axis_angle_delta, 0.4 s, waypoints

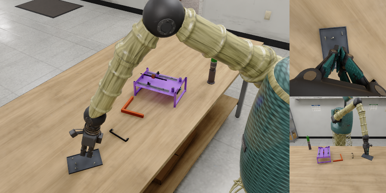R 810 -79 52, 30 1 -95, 8 -100 2, 4. Base. Camera 414 646 946, 14 -78 -61, -99 -15 -3

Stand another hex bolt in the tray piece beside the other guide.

position: -5.6 -7.7 6.3; rotation: -0.13 0.32 0.94 24.0; gripper: 0.0
base: 0.0 0.0 0.0
